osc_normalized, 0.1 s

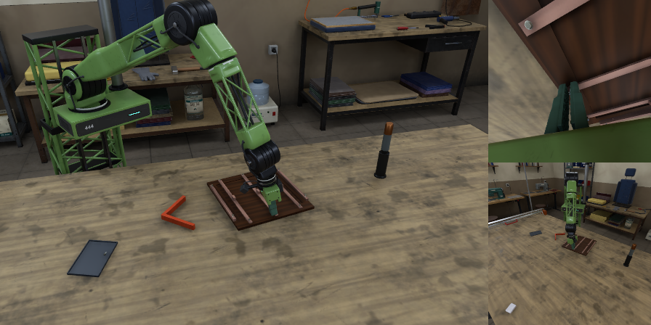R 946 230 11, 9 17 -98, -89 46 -1, 6. Base. Camera 1723 -600 874, -65 58 -50, 67 74 -1

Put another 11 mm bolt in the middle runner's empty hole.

[0.001, -0.008, 0.000, 0.000, 0.000, 0.000, 1.00, 0.000, 0.000, 0.000]
